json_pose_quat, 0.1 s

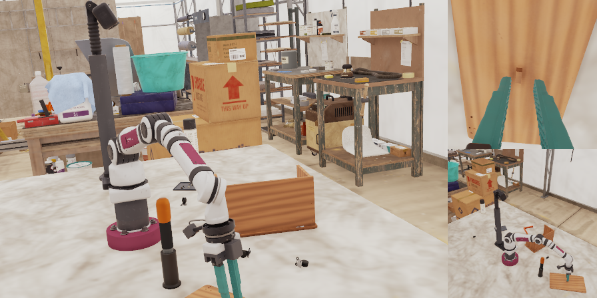R 165 -552 51, 7 -11 -99, 81 58 0, 27. Camera -60 -1504 608, 23 95 -22, 96 -25 -8
{"arm": {"position": [0.165, -0.552, 0.051], "rotation": [0.058, 0.457, 0.887, -0.030], "gripper": 0.027}}

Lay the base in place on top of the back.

{"arm": {"position": [0.164, -0.554, 0.049], "rotation": [0.060, 0.459, 0.886, -0.034]}}
